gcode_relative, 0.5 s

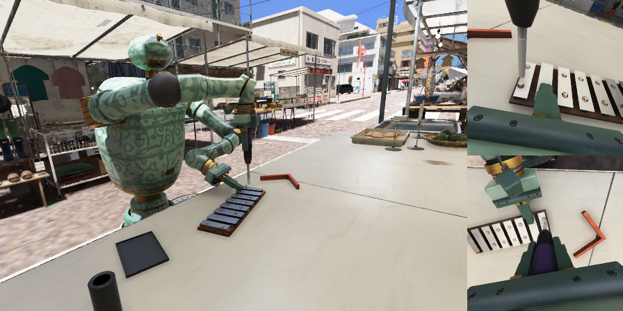R 532 10 181, 0 0 -100, 1 100 0, 29. L 511 -34 33, 88 0 -47, 0 -100 1, 0. Base. Camera 874 -787 374, -43 87 -25, 90 44 -5

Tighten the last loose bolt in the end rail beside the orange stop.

T1 G91 G1 X-9.0 Y-1.3 Z-1.2 A0.0 B0.0 C0.0 S18.4
